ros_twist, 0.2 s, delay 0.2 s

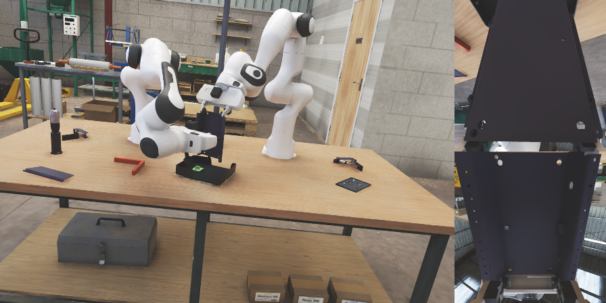R 545 -37 202, -87 50 0, -50 -87 0, 48. L 478 1 278, 55 -33 -77, 50 86 -1, 75. Camera 1781 46 527, -95 2 -30, -1 99 10

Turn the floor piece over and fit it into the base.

right_twist: {linear: {x: -0.097, y: 0.052, z: 0.001}, angular: {x: 0.01, y: 0.02, z: 0.00}}
right_gripper: {position: 0.048}
left_twist: {linear: {x: 0.000, y: 0.000, z: 0.000}, angular: {x: 0.00, y: 0.00, z: 0.00}}
left_gripper: {position: 0.080}
